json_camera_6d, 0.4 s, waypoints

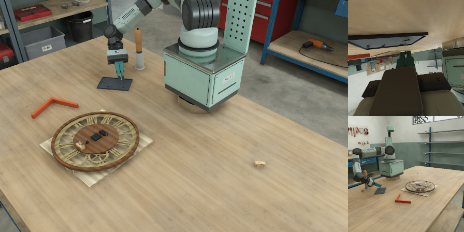R -245 -189 1442, 22 93 -31, 96 -15 23, 6. Camera 791, 2 -79 -62
{"arm": {"position": [-0.245, -0.189, 1.442], "rotation": [-0.163, 0.342, 0.925, 0.963, -0.150, 0.225], "gripper": 0.006}}

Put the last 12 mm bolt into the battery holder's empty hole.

{"arm": {"position": [-0.217, -0.171, 1.398], "rotation": [-0.474, 0.251, 0.844, 0.742, -0.403, 0.536], "gripper": 0.000}}
